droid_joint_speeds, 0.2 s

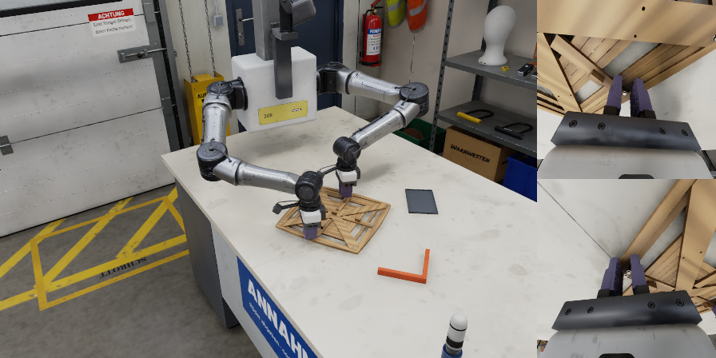R joints 76 24 -86 75 -102 86 -25, 611 -120 26, 0 0 -100, -97 22 0, 16. L joints 89 30 -108 112 82 -73 -20, 445 93 27, 0 0 -100, -97 23 0, 16. Torso joints 215. Base. Camera 1651 -568 896, -82 26 -51, 33 94 -6

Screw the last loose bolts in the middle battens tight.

[-0.03, 0.01, 0.05, 0.05, -0.04, 0.03, 0.77, 0.83, 0.02, 0.02, -0.03, 0.04, -0.01, 0.01, -0.90, 0.82, 0.000, 0.000, 0.000, 0.00]
